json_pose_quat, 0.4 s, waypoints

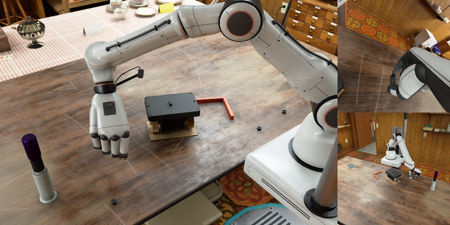R 425 478 56, 4 -1 -100, -93 37 -4, 0, tips 25 50 155, 26 81 157, 9 62 100, -14 57 89, -30 57 80. Camera -271 785 766, 66 -46 -60, -58 -82 0
{"arm": {"position": [0.425, 0.478, 0.056], "rotation": [0.013, -0.562, 0.827, -0.013], "gripper": 0.000, "thumb": [0.025, 0.050, 0.155], "index": [0.026, 0.081, 0.157], "middle": [0.009, 0.062, 0.100], "ring": [-0.014, 0.057, 0.089], "little": [-0.030, 0.057, 0.080]}}

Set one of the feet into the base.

{"arm": {"position": [0.452, 0.389, 0.109], "rotation": [0.008, -0.658, 0.753, -0.010], "gripper": 0.001, "thumb": [0.024, 0.052, 0.154], "index": [0.026, 0.079, 0.156], "ring": [-0.014, 0.058, 0.089], "little": [-0.030, 0.057, 0.081]}}
